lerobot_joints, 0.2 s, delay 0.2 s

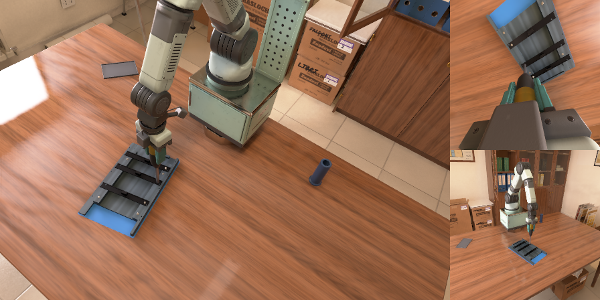R joints -3 29 -2 127 2 24 6, 377 -23 938, 0 0 -100, -13 -99 0, 37. Camera 781 397 1703, -56 -28 -78, -57 81 12
{"j1.pos": -3.1, "j2.pos": 29.1, "j3.pos": -2.3, "j4.pos": 126.7, "j5.pos": 2.4, "j6.pos": 24.4, "j7.pos": 6.2, "grip.pos": 39}

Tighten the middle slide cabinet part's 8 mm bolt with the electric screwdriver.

{"j1.pos": -2.8, "j2.pos": 29.5, "j3.pos": -2.1, "j4.pos": 126.8, "j5.pos": 2.6, "j6.pos": 23.8, "j7.pos": 6.0, "grip.pos": 0}
